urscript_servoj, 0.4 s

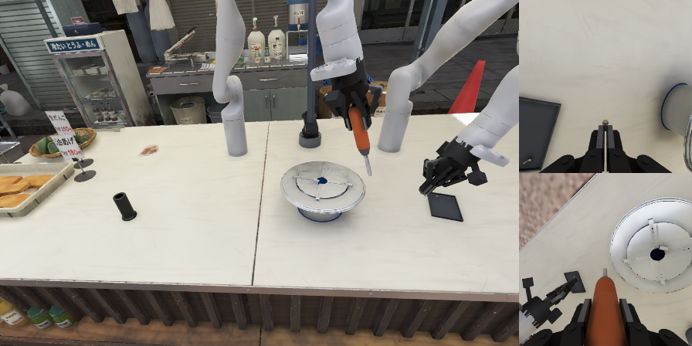R joints 38 27 4 74 -19 70 -62, 462 61 314, -1 33 -95, -53 -80 -27, 32. L joints -34 37 -31 112 -10 39 13, 460 284 104, 1 -42 -91, 4 -91 42, 2. Camera 1041 -111 574, -81 -11 -58, -8 99 -8
servoj([0.6637, 0.4635, 0.0701, 1.2882, -0.3255, 1.2194, -1.0781]) # right
rq_move(161) # right
servoj([-0.5868, 0.6428, -0.5457, 1.9470, -0.1816, 0.6859, 0.2311]) # left
rq_move(250) # left

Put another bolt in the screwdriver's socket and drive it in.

servoj([0.5431, 0.4329, 0.0134, 1.3795, -0.4833, 1.1161, -0.9058]) # right
rq_move(190) # right
servoj([-0.8101, 0.8060, -0.9059, 1.9215, 0.0710, 0.6892, 0.5258]) # left
rq_move(255) # left
